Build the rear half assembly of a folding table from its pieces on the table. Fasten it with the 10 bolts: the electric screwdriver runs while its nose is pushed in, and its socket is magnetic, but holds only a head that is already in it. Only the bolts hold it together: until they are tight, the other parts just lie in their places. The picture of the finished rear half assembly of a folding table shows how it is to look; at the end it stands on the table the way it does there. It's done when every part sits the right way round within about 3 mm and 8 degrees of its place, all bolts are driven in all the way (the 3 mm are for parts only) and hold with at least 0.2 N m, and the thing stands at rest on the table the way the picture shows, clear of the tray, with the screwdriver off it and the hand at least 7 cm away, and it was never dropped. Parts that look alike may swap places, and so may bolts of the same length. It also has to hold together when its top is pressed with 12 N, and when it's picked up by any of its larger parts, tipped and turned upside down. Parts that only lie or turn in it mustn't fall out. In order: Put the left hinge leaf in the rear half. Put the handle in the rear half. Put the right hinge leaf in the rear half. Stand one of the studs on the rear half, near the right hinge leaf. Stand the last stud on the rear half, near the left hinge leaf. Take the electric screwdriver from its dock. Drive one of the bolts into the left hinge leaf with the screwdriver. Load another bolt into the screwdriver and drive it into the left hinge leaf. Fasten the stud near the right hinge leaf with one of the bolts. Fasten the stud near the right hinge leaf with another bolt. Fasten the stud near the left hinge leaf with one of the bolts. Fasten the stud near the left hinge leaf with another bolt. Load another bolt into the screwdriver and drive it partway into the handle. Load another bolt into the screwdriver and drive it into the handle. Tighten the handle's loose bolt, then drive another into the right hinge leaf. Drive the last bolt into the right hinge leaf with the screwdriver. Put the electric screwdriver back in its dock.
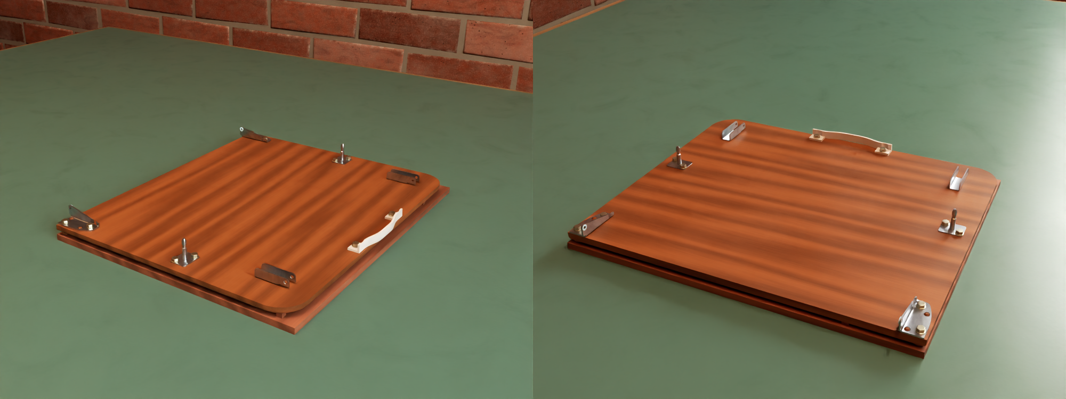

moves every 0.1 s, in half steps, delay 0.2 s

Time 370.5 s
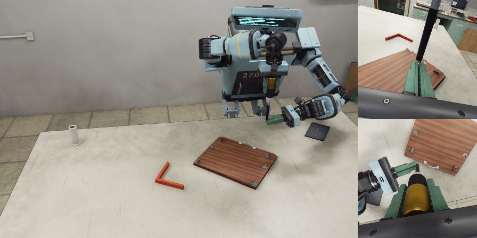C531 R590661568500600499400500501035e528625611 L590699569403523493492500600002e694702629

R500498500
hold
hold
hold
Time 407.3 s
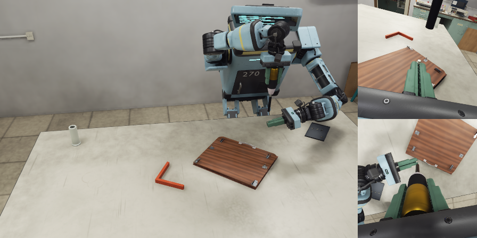C531 R591651569500600500400500495035e532621612 L591702569403524493493500600002e692705631

R501538497
R503544497500498500500
R503536497
R502522499
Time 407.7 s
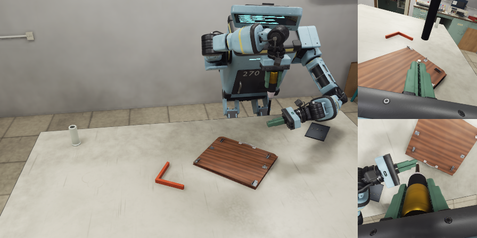C531 R591657568500600500400500494035e530624611 L591702569403524493493500600002e692705631

R502510499
hold
hold
hold
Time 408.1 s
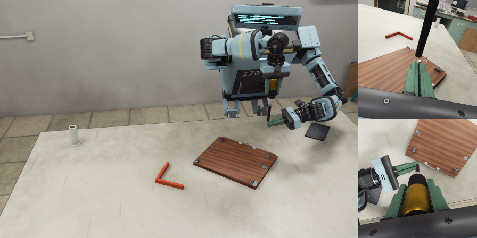C531 R591662568500600500400500494035e530626610 L591702569403524493493500600002e692705631

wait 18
L499496498
L500492496
L500490494
L500492496
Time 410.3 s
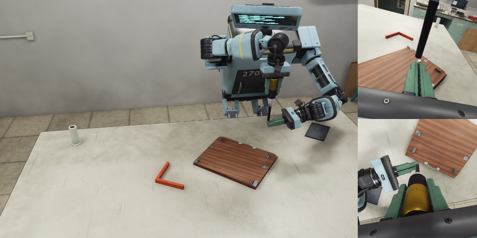C531 R591662568500600500400500494035e530626610 L591701569403524493493500600002e692704631

L500494500
L501496502
L501496502
L500496500
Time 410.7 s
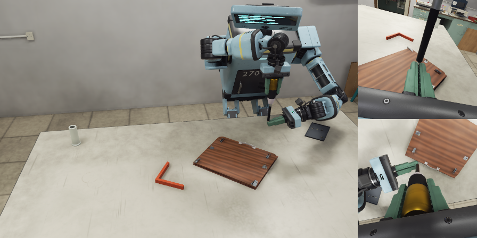C531 R591662568500600500400500494035e530626610 L591700568403524493492500600002e692704630

L500494500
R500498500 L500500500
L500500500
hold
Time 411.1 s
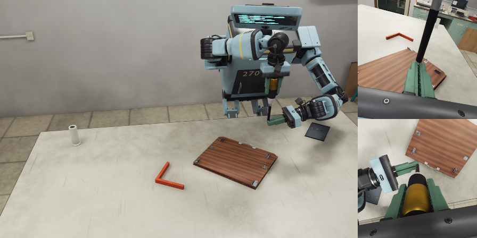C531 R591662568500600500400500494035e530626610 L591700568403524493493500600002e692704630

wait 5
L500498500
L500496500
hold
L502496499
R501500502500482500500 L504496499
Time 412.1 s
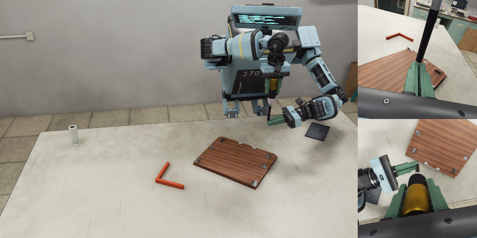C531 R591662568500600500400500494035e530625610 L591699568403524493493500600002e692703630

R501500502500448500500
R500500500500422500500
R500502500501412502500e502510495
R501502502501410502500
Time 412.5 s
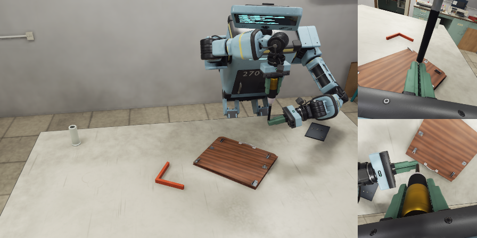C531 R591661568501600499408500461035e530627610 L591699568403524493492500600002e692703630

R499500503500408500500 L498496501499500503500
R499502503500418500500e499508498
R501500502500438500500 L500498500
R503498501501468502500e502486506
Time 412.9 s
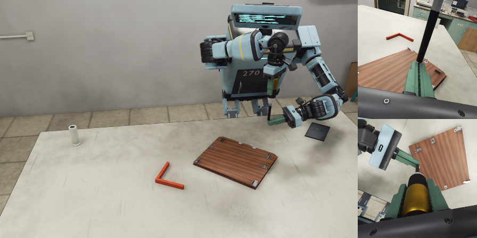C531 R591662568501600499452500412035e529629609 L591699568403523493492500600001e692703630

R503496501500502500500
R501498502500518500500e498486507
hold
L500498500
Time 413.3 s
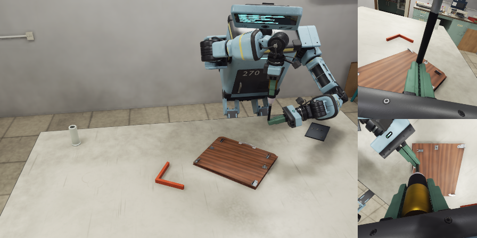C531 R592662568501600499460499408035e529627610 L591699568403523493493501600001e692704631

hold
hold
R500498500502500499500
hold
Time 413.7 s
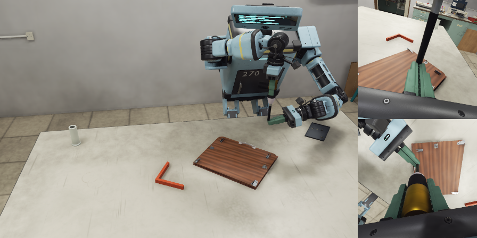C531 R592662568500600499457500410035e530627610 L591699568403523493493500600001e692704630

hold
hold
hold
hold
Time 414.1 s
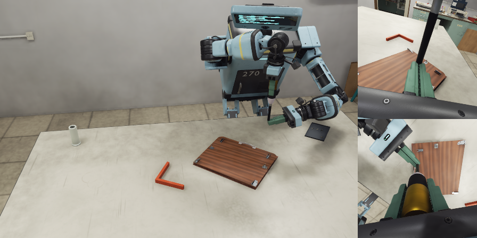C531 R592662568501600500457500410035e530627610 L591699568403523493493500600001e692704630

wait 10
L500502500500500500514
L500502500500500500510
hold
hold
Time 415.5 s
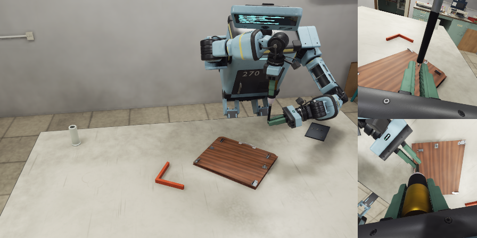C531 R592662568501600500457500410035e530627610 L591699568403523493493500600011e692704630

hold
hold
R496496501 L504498500
R486490503 L518498502502500499500
R472488506 L538498505506498498500
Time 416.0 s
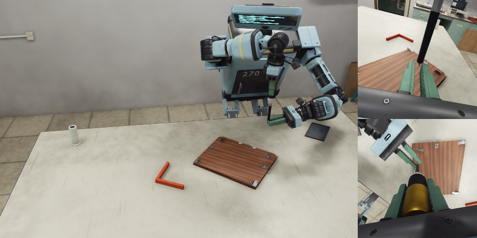C531 R591662568501600500457500410035e529627610 L592699568403523493493500600011e692704630

R450510510 L559500514521494494500
R428534513 L569502523538488492500
R411548515e408526518 L560504528548484490500
R407550514 L548508531553480488500
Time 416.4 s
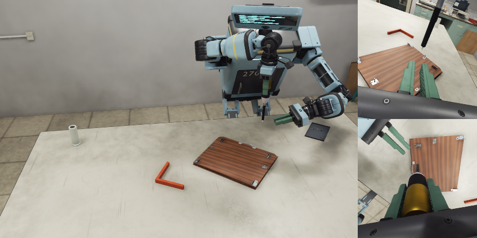C531 R579666570501600500457500410035e519629611 L605699571405529491485481597011e702702634

R408548516 L542510531555478487500
R408546518 L539512530557476487500
R408544516e423526540 L540510527555474487500
R408546516502502499500 L543510528554472490500
